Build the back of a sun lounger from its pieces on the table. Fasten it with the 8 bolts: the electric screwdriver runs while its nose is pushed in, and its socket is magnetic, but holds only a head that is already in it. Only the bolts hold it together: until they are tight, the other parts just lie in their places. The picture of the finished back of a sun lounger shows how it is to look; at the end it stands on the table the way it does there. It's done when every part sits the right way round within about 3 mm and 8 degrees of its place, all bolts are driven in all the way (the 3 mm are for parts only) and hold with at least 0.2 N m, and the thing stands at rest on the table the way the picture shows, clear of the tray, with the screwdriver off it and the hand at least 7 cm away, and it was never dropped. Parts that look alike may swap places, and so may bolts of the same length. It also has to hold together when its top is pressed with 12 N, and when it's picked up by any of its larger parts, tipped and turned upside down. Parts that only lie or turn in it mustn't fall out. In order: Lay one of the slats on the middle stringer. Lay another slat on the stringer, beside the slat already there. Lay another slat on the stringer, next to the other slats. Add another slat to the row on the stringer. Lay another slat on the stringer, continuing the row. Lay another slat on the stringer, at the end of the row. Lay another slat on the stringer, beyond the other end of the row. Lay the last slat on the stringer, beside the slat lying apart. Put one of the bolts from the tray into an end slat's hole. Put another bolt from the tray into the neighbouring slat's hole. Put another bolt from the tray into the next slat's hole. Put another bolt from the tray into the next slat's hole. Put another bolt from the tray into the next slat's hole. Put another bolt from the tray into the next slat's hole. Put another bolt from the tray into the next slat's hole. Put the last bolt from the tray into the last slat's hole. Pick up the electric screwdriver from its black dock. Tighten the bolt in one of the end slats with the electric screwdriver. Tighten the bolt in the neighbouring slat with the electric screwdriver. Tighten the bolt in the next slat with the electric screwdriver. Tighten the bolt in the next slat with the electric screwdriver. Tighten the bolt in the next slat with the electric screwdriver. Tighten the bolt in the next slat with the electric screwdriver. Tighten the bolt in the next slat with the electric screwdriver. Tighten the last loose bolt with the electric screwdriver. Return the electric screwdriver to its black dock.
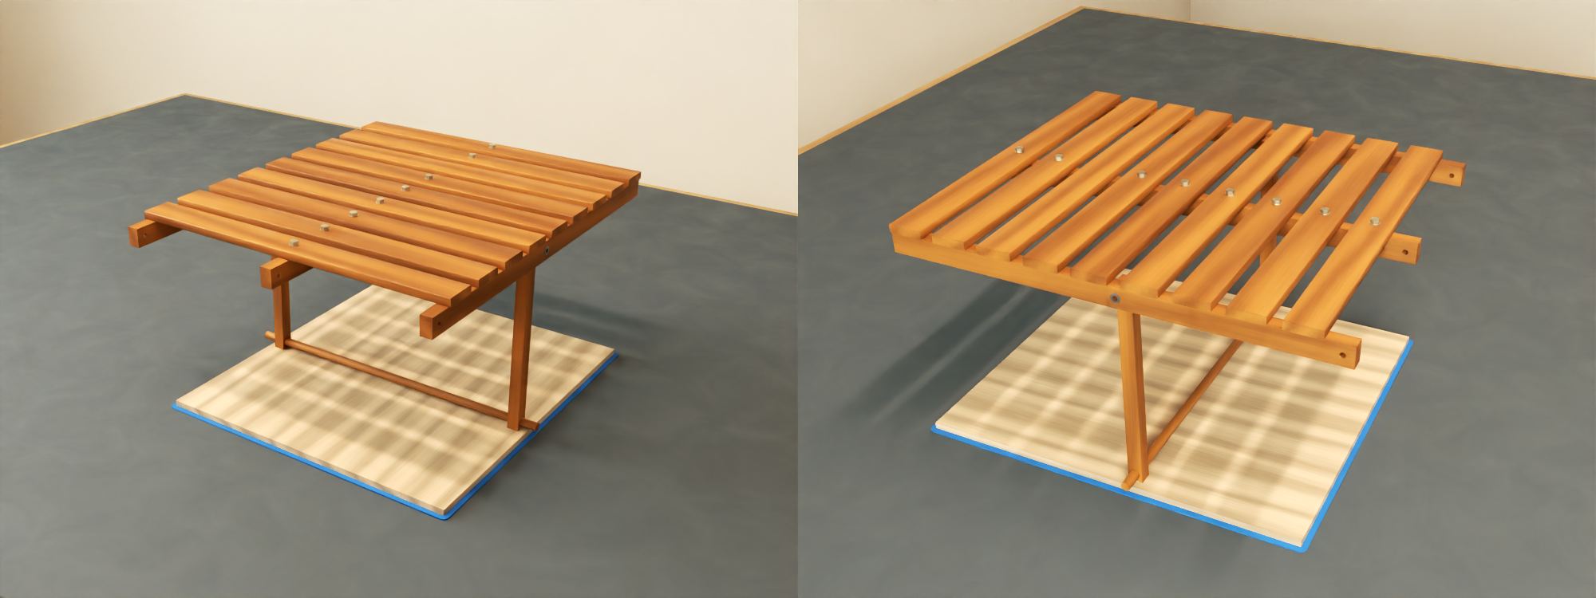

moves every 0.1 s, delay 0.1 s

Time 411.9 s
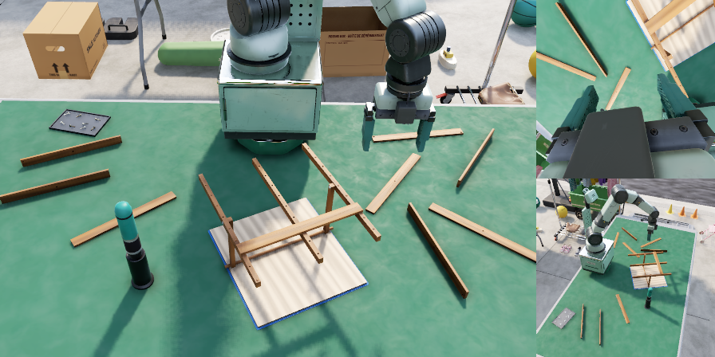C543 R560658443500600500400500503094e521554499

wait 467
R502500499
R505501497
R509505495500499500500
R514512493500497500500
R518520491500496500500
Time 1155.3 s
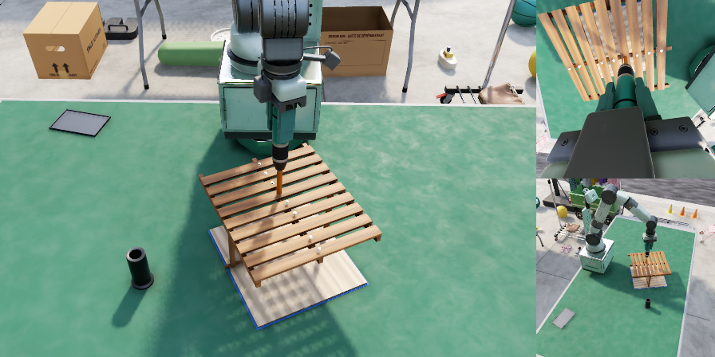C543 R505645437500600500458499591031e500546507

hold
hold
hold
hold
hold
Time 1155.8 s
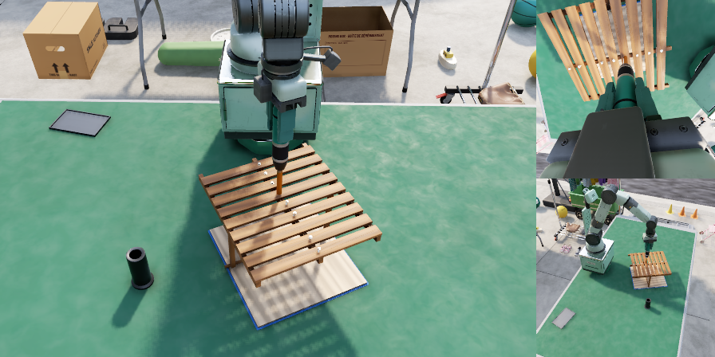C543 R505645437500600500458499591031e500546507

hold
hold
hold
hold
hold
hold
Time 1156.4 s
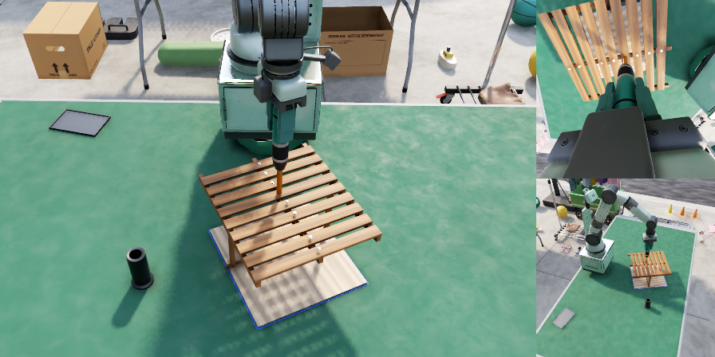C543 R505645437500600500458499591031e500546507

hold
hold
hold
hold
R500505500
R500502500
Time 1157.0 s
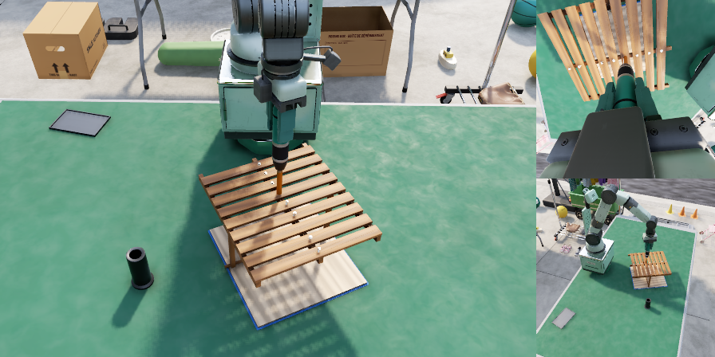C543 R505645437500600500458499591031e500546507

R500498500
R500493500
R501490497500500500500
R503487494
R506488489
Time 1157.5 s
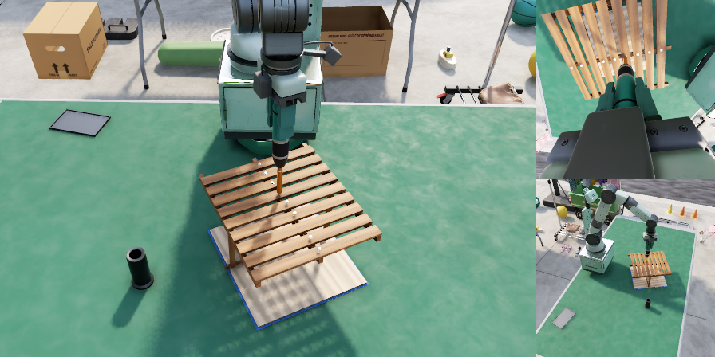C543 R505641436500600500458500591031e500546508

R508492485
R508497485
R507501488499500499500
R504502493
R501501497
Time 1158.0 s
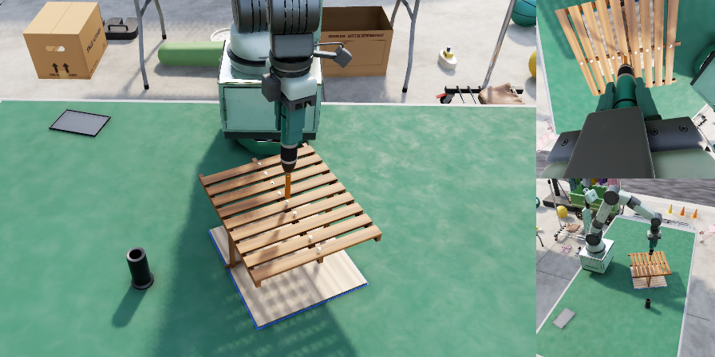C543 R508640430501600500458501591031e501547504

R500500499
hold
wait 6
R499501500
R498503500
R498505501
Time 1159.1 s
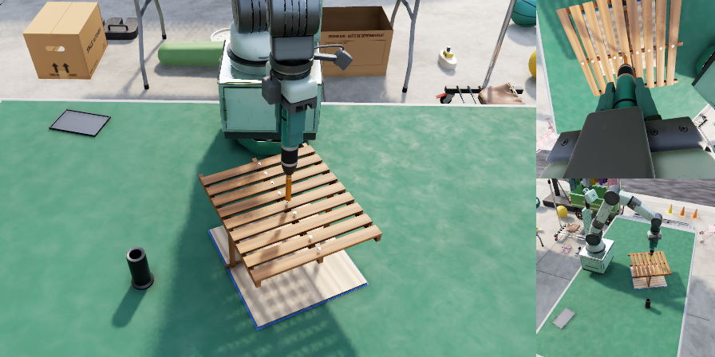C543 R508641430501600500458501591031e501548503

R498506501
R499507500
R500507499
hold
R500505500
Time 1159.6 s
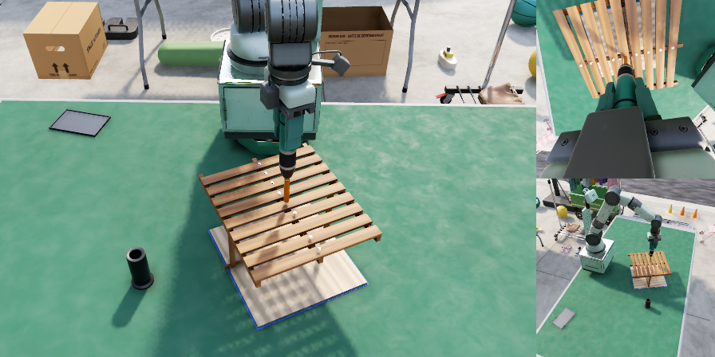C543 R508643430501600500458500591031e501548502

hold
R500506500
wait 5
R501507500
hold
R500506500
hold
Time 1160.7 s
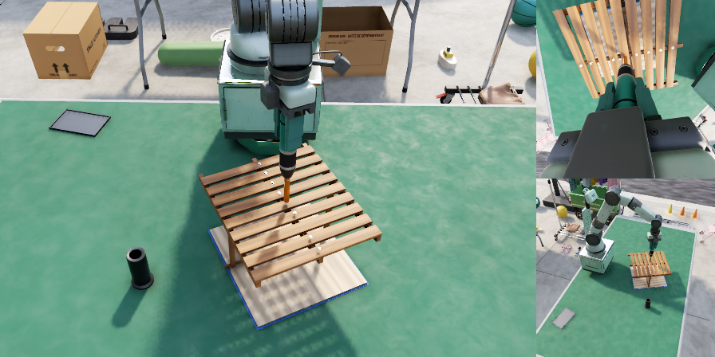C543 R508643430500600500458500591031e501548502

hold
hold
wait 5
R501507500
hold
R500506500
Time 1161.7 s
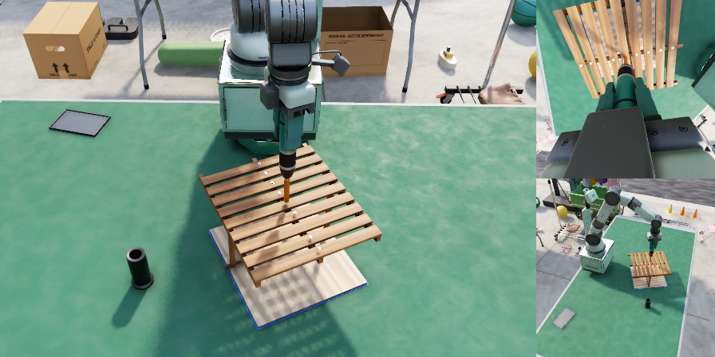C543 R508643430500600500458500591031e501548502

hold
hold
hold
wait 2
R501507500
hold
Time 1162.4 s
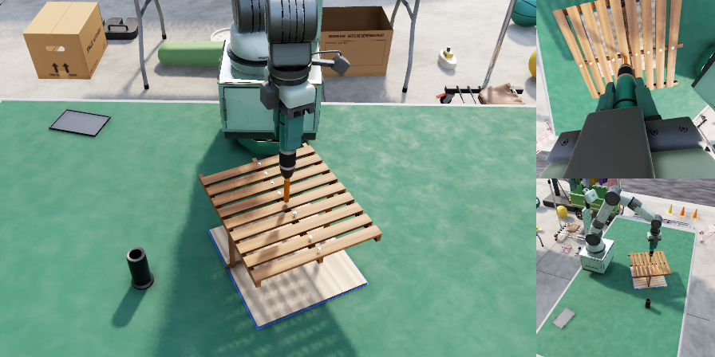C543 R508643430501600500458500591031e501548502

R500506500
hold
hold
hold
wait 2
R501507500
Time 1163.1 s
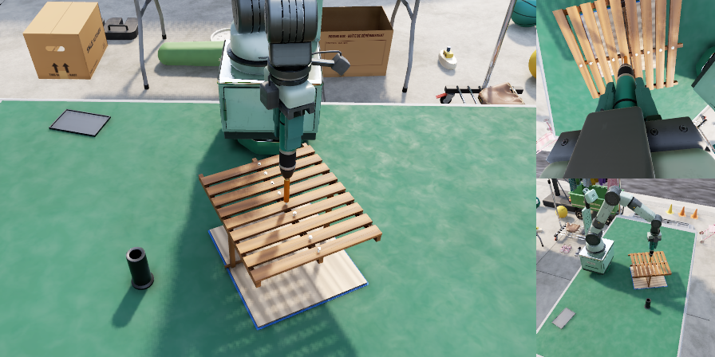C543 R508643430501600500458500591031e501548502

hold
hold
R500506500
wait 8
R500507499
hold
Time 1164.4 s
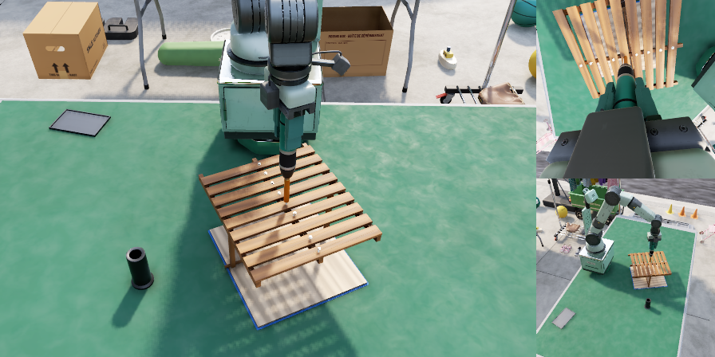C543 R508643430500600501458500591031e501548502

R501506500
hold
hold
R501507500
R501507501
hold
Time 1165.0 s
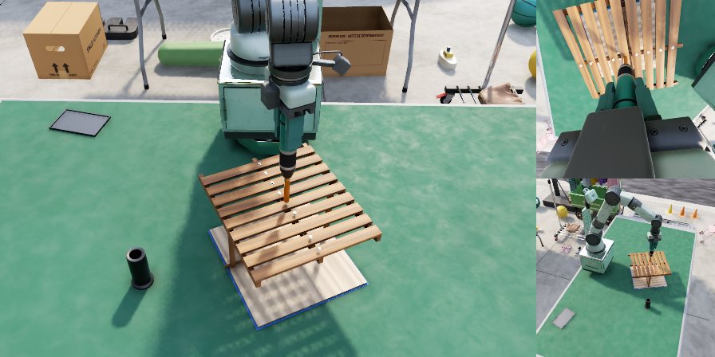C543 R508643430500600500458500591031e501548502

R500506501
hold
hold
R500506500
R499507500
hold
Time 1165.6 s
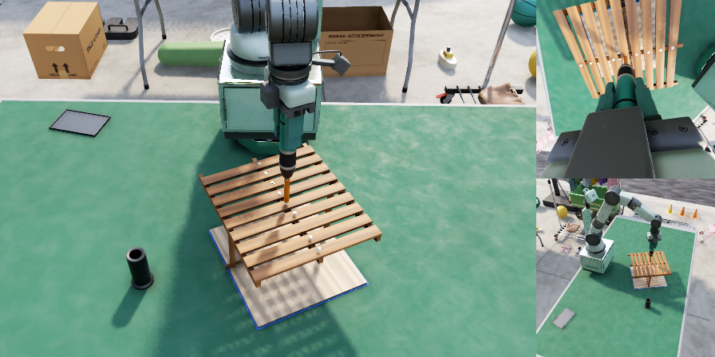C543 R508643430500600500458500591031e501548502

R500506500
R500506499
hold
hold
R501506500
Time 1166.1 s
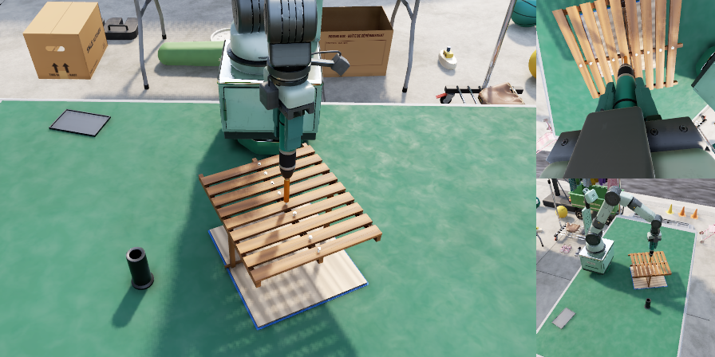C543 R507643430501600501458500591031e501548502

hold
hold
R500507500
hold
R500506500
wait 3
R500507500
hold
hold
R501506500
hold
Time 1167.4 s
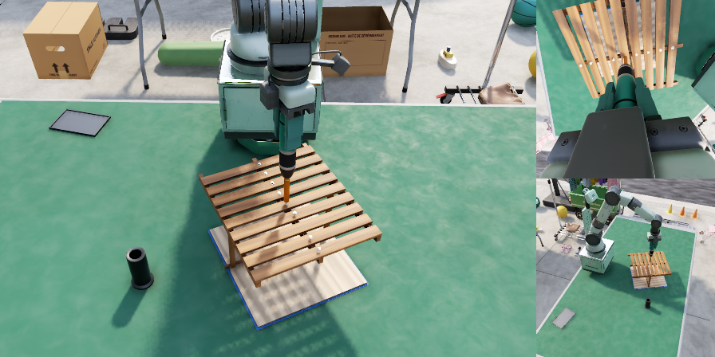C543 R508643430501600500458500591031e501548502

hold
R500507500
hold
hold
R500506500
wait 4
R500507500
hold
hold
R501506500
hold
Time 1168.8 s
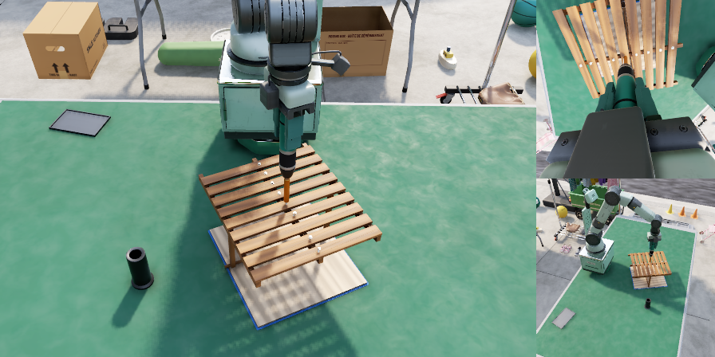C543 R508643430501600500458500591031e501548502

hold
R500507500
hold
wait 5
Re506501499
hold
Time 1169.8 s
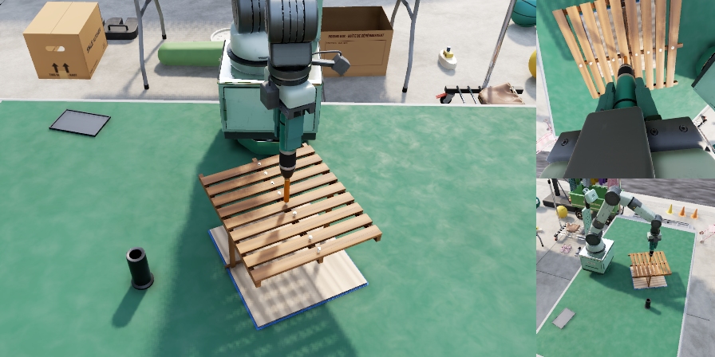C543 R508643430500600500458500591031e501548502

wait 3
R500506500
R500506499
R501506499
hold
R501507500
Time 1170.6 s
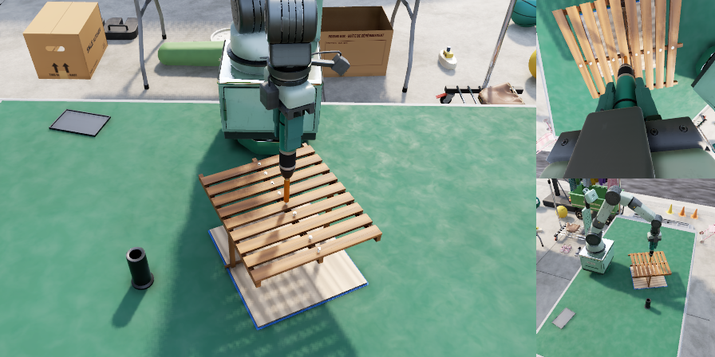C543 R508643430500600501458499591031e503548502

R501507500
hold
R501506501
hold
R500507501
hold
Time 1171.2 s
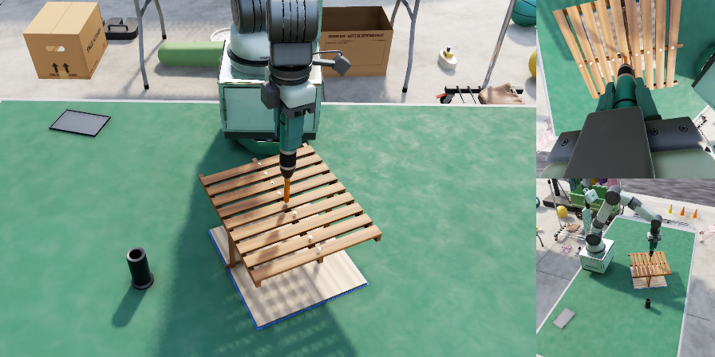C543 R508643430500600500458500591031e503548503

R500506501
R500506500
hold
hold
R499506500
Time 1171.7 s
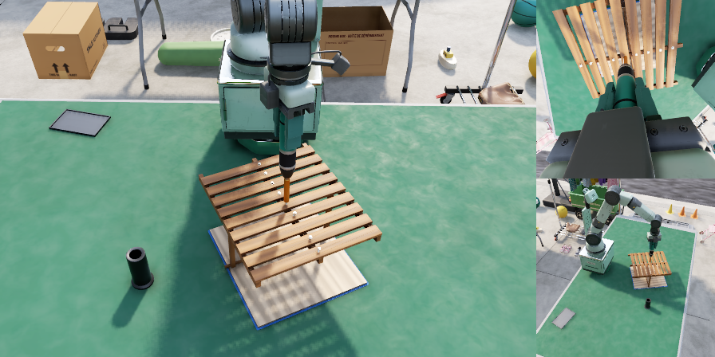C543 R508643430501600500458500591031e503548503

R500506499
hold
hold
R501507500
hold
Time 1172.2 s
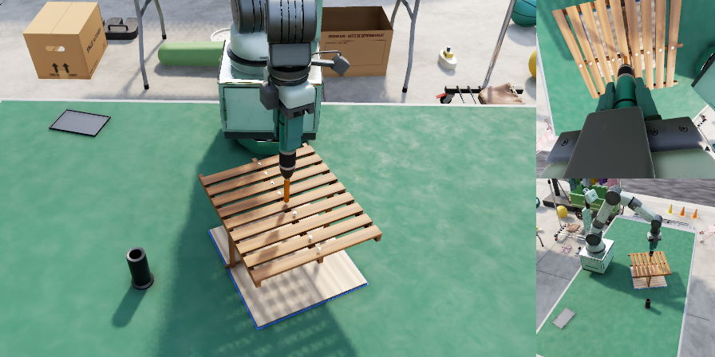C543 R508643430501600501458500591031e503548502

R501506500
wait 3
R500507500
hold
R500506500
hold
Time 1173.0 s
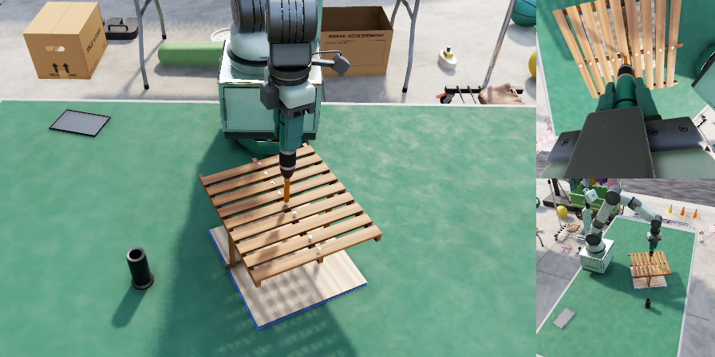C543 R508643430501600500458500591031e503548502

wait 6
R501507500
hold
R500506500
hold
hold
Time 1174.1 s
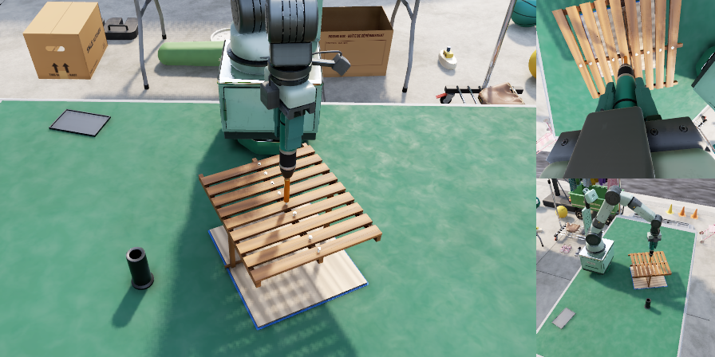C543 R508643430500600500458500591031e503548502

hold
hold
R501507500
hold
hold
R500506500
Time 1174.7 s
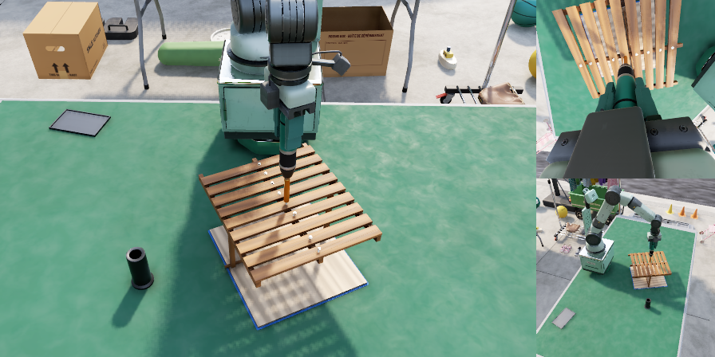C543 R508643430501600500458500591031e503548502

hold
hold
hold
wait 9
R500507499
hold
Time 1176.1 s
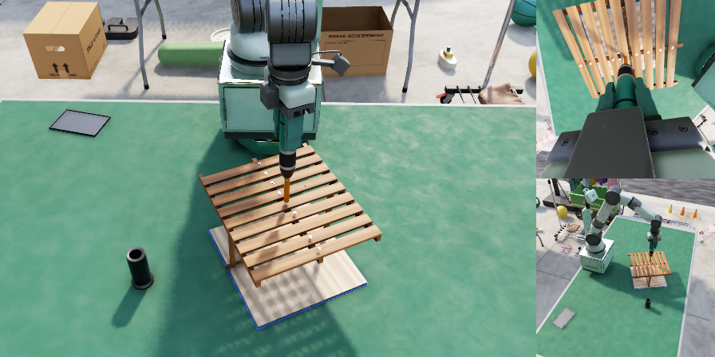C543 R508643430501600500458500591031e503548502

R501506499
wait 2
R501507500
hold
R501506501
hold
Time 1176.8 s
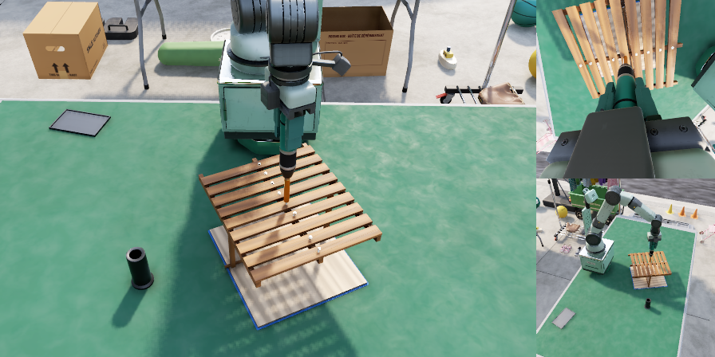C543 R508643430500600501458499591031e503548502

hold
R500507500
hold
R499506500
hold
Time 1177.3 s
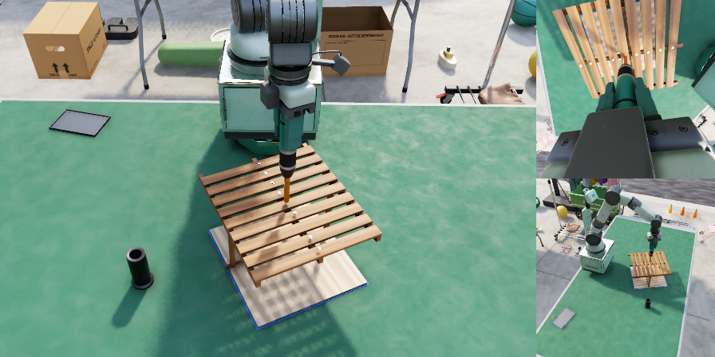C543 R508643430500600500458500591031e503548503

hold
hold
R500507499
hold
R500506499
R501506500
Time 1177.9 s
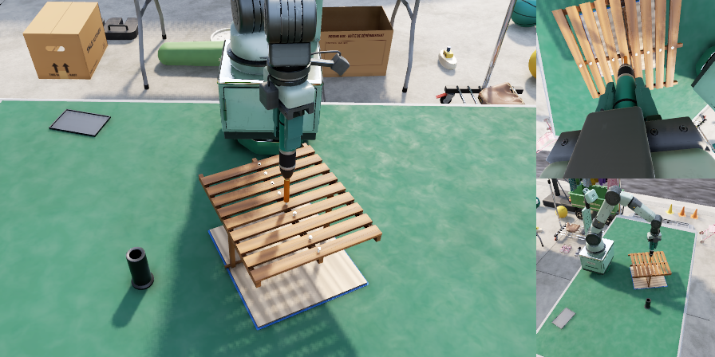C543 R507643430501600501458500591031e503548502

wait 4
R500507500
hold
hold
R501506500
hold
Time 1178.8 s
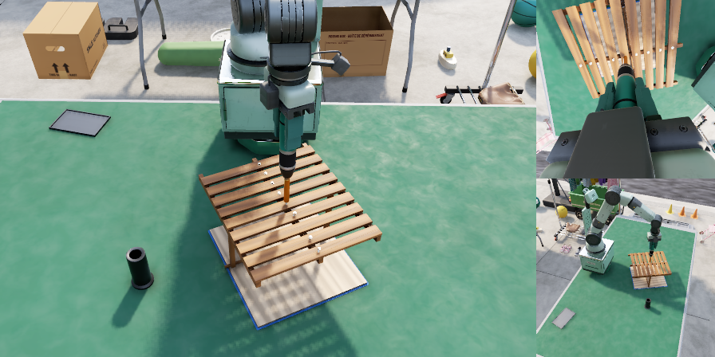C543 R508643430501600501458500591031e503548502

hold
hold
hold
hold
R500507500
hold
R500506500
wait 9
R500507500
hold
hold
R501506500
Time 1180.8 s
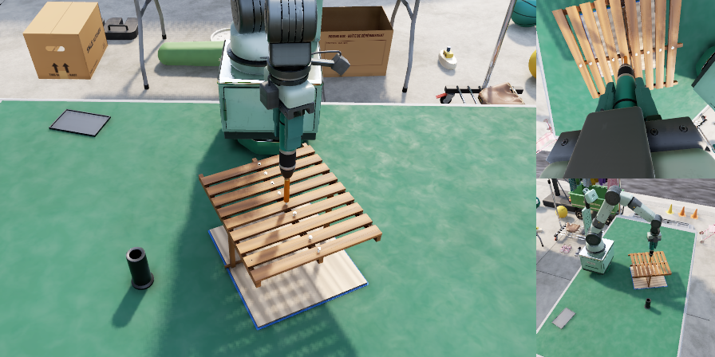C543 R508643430501600500458500591031e503548502

hold
hold
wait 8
R500506499
hold
R501507499
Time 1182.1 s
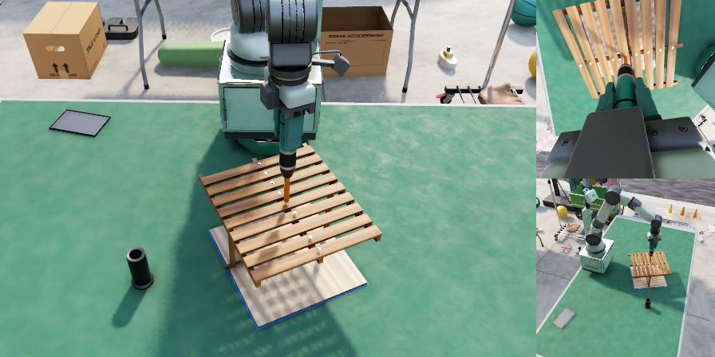C543 R508643430501600501458500591031e503548502

hold
hold
R501506500
hold
R501506501
hold
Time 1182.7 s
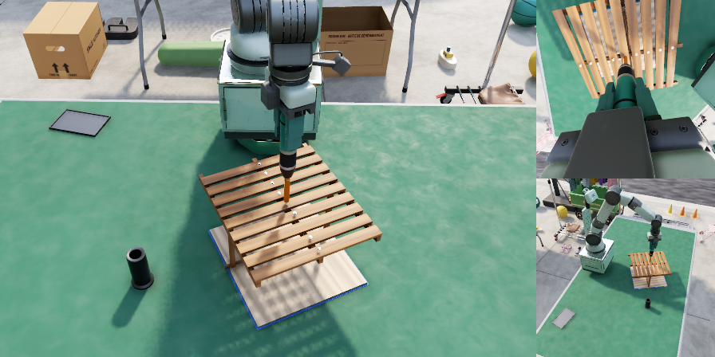C543 R508643430500600501458499591031e503548502

R500507501
hold
R500506500
R500506500
R499506500
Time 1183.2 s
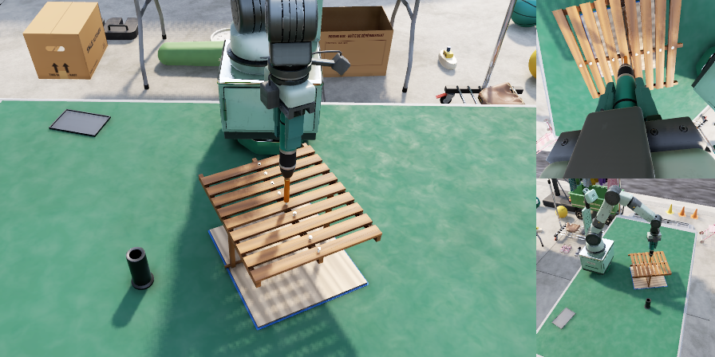C543 R508643430500600500458500591031e503548503

hold
R500506499
hold
hold
hold
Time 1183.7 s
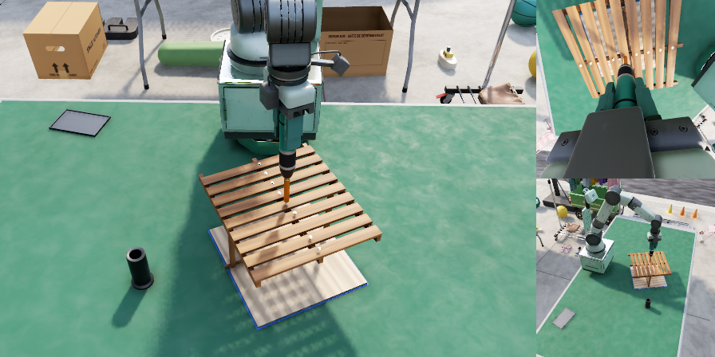C543 R508643430501600501458500591031e503548502

R501507500
hold
hold
R500506500
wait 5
R500507500
hold
hold
R501506500
hold
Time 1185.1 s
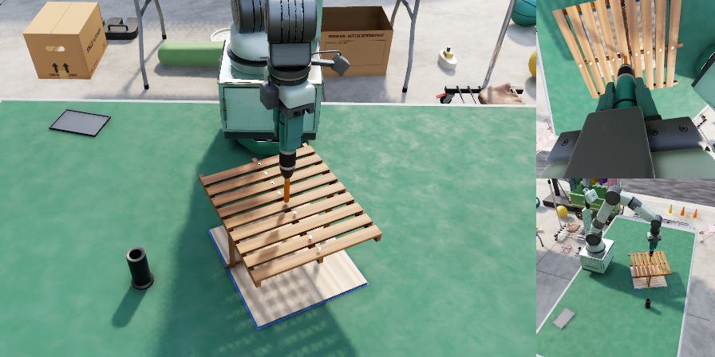C543 R508643430501600500458500591031e503548502

hold
hold
R500507500
hold
R500506500
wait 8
R500507500
hold
hold
R501506500
hold
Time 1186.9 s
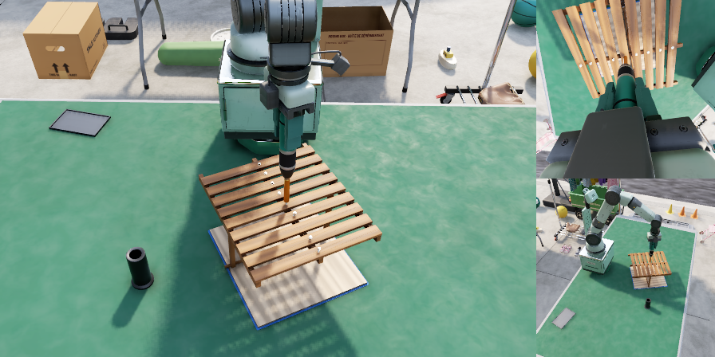C543 R508643430501600500458500591031e503548502

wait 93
R500505500
R500503500
R500501500
R501499500
R500497500
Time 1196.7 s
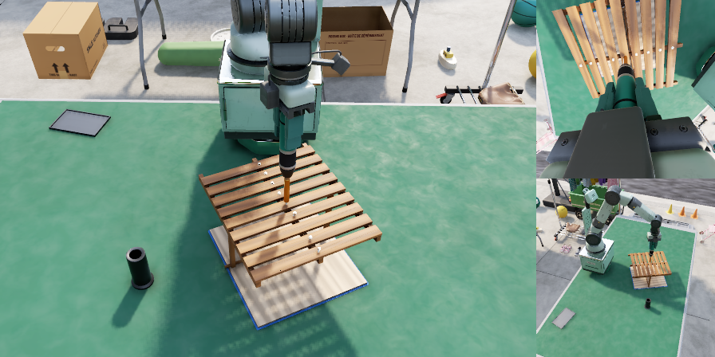C543 R508643430501600500458500591031e503548503

R500496500
R500497499
R501496500
hold
R500498500
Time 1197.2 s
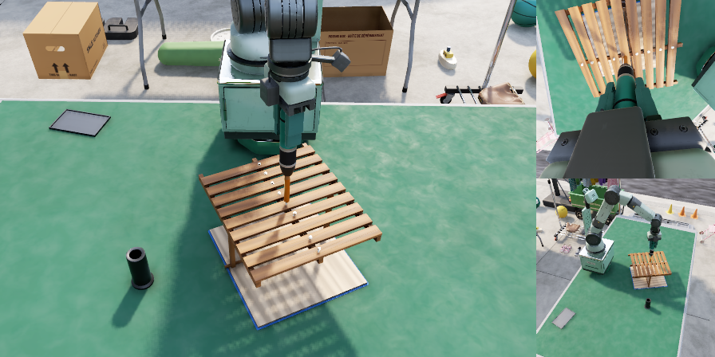C543 R508641430501600500458501591031e503548503

hold
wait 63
R500497499
R499495499
R498491499
R497488498
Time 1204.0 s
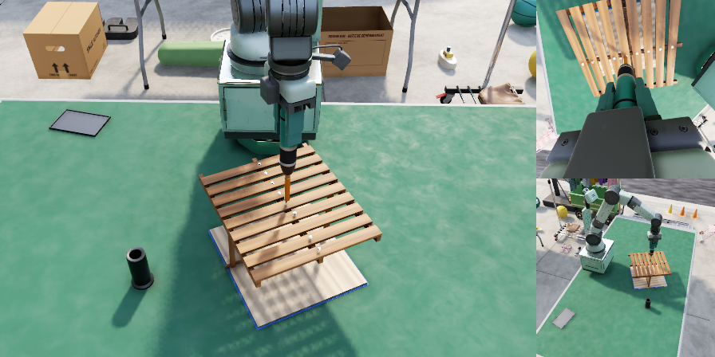C543 R507640430501600500458501591031e502547504

R497488498
R497491498
R498494499
hold
hold
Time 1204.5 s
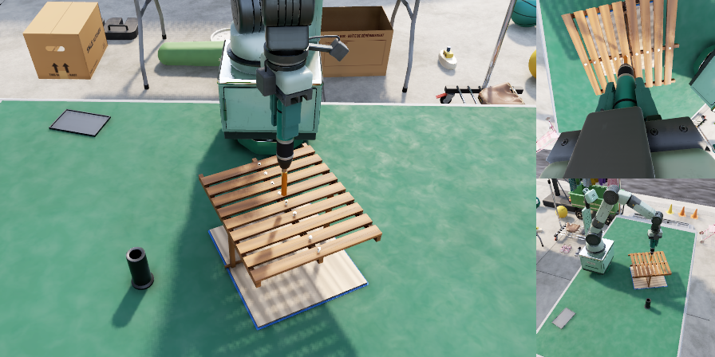C543 R506636429501600500458501591031e502547505

hold
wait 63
R501501501
R502503501
R503506501
R504508502
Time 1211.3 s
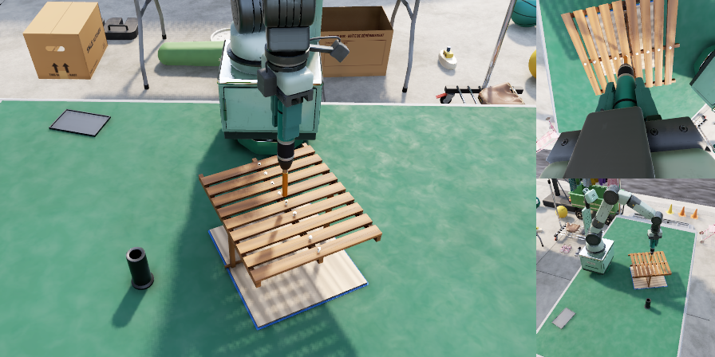C543 R507637429501600499458501591031e502547504

R503508502
R502506501
R501503500
R500502500
R500501500
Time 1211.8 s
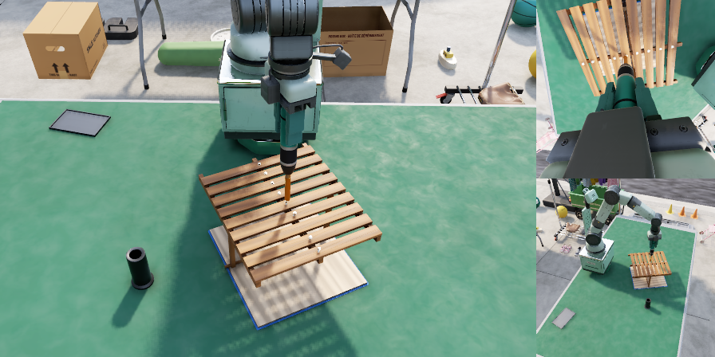C543 R508640430501600500458501591031e503548504

hold
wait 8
R499499501
hold
R499498501
hold
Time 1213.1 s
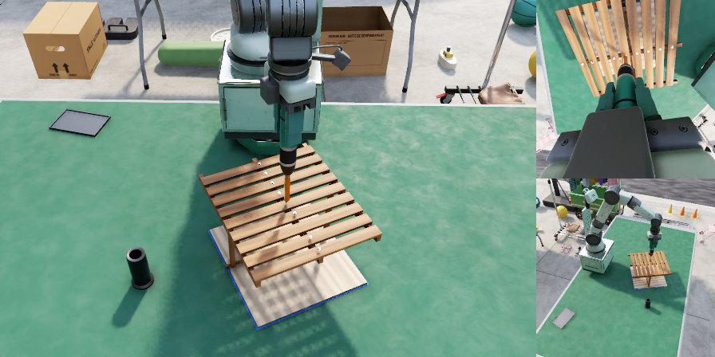C543 R508641430501600500458501591031e502548504

hold
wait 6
R500500500
R500503500
R500505500
R500506500
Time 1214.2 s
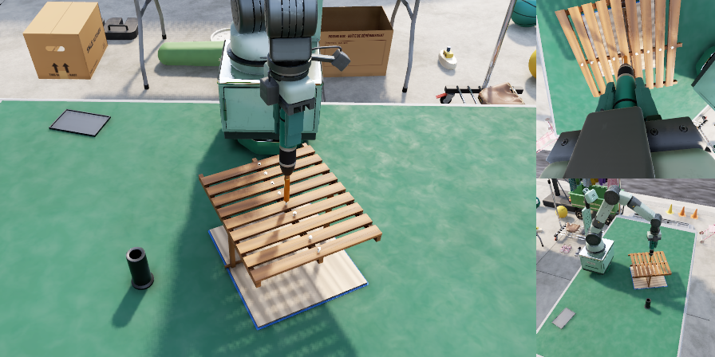C543 R508642430501600500458501591031e502548504

R499506500
R500506500
R500505500
R500504500500500501500
R500504500
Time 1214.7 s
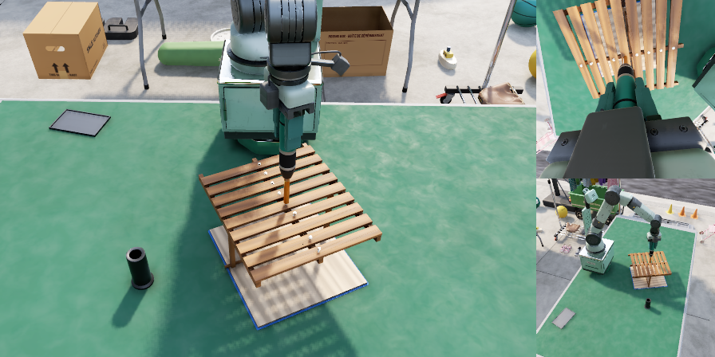C543 R508643430501600500458500591031e503548503

R500505500
hold
R499505500
R499506500
hold
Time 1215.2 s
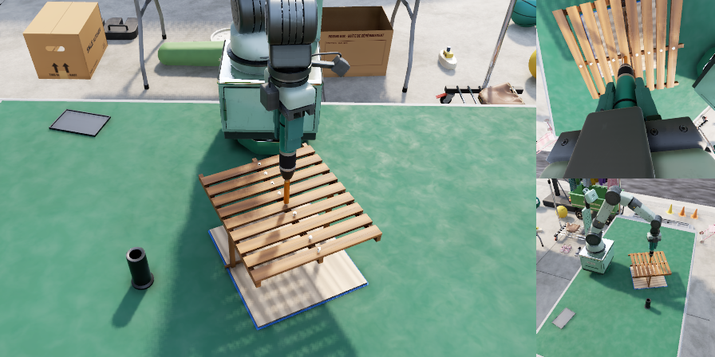C543 R508644430501600500458500591031e503548502

hold
R500506501
hold
hold
R499506500
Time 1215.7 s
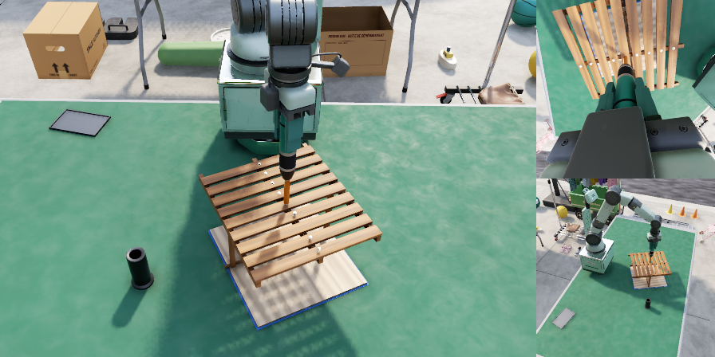C543 R508644430500600500458500591031e503548502

hold
R499507500
hold
R500506501
hold
